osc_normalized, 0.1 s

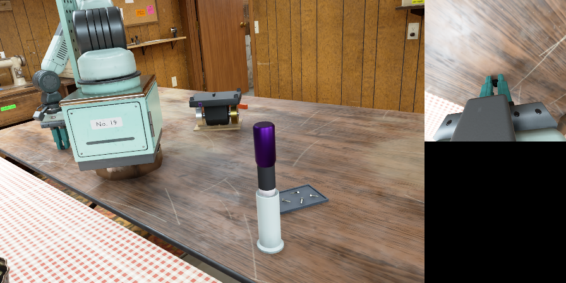R -270 214 18, 0 0 -100, 100 1 0, 14. Camera 243 -975 408, 0 94 -35, 99 -4 -10

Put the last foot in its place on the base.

[0.024, 0.027, 0.056, 0.000, 0.001, -0.029, 0.80]
